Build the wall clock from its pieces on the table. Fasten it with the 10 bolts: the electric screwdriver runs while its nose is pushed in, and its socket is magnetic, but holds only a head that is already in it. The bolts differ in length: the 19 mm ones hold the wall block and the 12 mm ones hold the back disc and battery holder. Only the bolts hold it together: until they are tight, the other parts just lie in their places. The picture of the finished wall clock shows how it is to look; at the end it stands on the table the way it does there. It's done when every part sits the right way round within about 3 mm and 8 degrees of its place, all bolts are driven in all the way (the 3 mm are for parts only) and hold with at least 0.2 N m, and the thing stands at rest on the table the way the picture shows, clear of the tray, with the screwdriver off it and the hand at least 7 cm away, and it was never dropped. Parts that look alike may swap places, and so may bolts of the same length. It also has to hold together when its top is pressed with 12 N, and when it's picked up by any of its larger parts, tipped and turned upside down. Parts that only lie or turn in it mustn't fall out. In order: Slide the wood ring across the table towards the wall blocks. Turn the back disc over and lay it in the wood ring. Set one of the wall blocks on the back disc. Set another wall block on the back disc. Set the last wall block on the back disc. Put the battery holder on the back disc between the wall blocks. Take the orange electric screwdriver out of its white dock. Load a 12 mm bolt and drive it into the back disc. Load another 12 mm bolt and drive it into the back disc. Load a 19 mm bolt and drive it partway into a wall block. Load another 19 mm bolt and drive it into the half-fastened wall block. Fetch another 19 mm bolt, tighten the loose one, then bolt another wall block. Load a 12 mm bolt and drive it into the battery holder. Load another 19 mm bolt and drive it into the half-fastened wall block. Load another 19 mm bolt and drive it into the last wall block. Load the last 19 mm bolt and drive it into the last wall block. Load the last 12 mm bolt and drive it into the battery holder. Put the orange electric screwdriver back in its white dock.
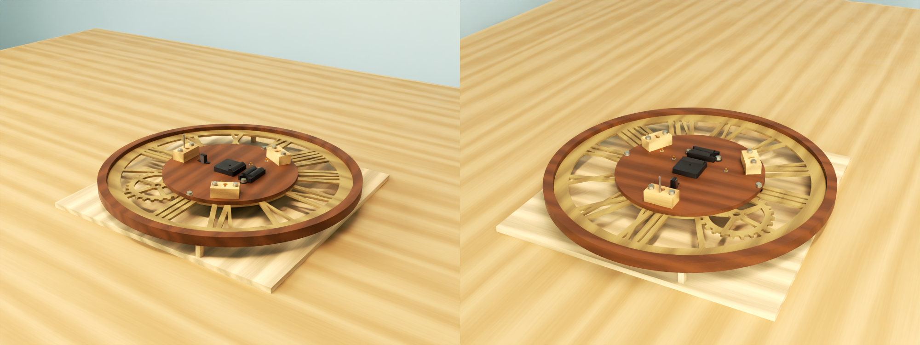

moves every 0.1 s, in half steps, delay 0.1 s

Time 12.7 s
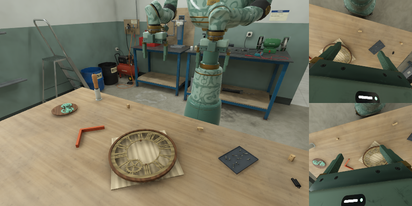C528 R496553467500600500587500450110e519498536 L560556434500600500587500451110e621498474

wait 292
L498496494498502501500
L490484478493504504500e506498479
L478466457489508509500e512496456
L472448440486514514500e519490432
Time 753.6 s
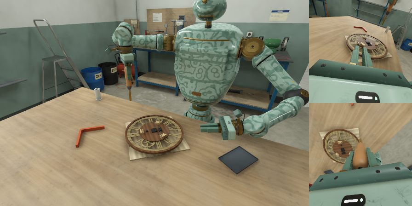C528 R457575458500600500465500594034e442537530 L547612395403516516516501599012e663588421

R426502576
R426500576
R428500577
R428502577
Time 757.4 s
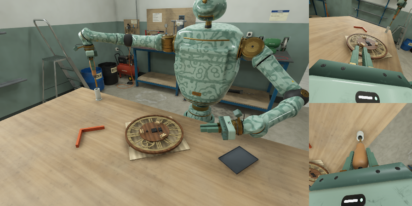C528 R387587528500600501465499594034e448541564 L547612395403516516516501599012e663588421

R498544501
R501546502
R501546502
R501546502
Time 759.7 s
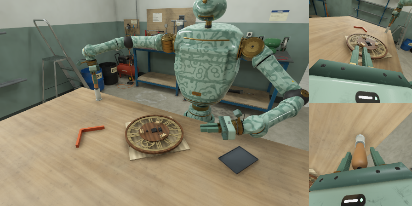C528 R387609528500600501465500594056e449544565 L547612395403516516516501599012e662588421

R500488500
R500476500
R501462502
R501444502
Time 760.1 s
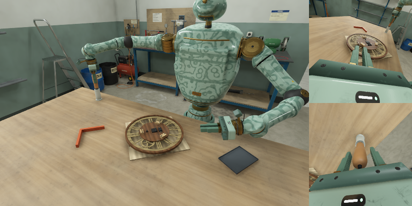C528 R387605528500600500465500594056e449543565 L547612395403516516516501599012e662588421

R500432500
R500428500
R503434501
R503452501
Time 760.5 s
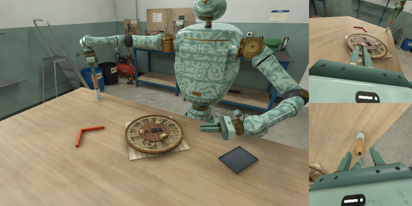C528 R387593528500600500465500594056e449542565 L548612395403516516516501599012e662588421

R501470502
R500486500
hold
hold
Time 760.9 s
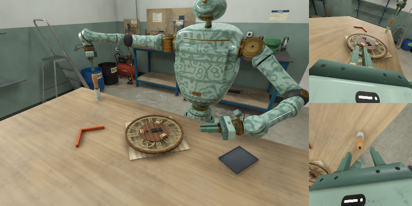C528 R387586528500600500465500594056e449541564 L547612395403516516516501599012e662588421

hold
hold
hold
hold
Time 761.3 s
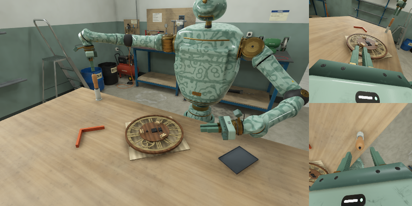C528 R387586528500600500465500594056e449541564 L547612395403516516516501599012e663588421

hold
hold
hold
hold
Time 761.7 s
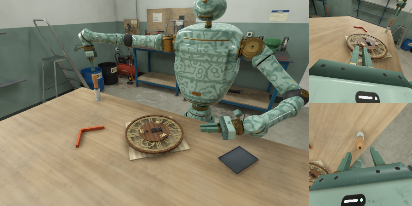C528 R387586528500600501465500594056e449541564 L548612395403516516516501599012e663588421

done
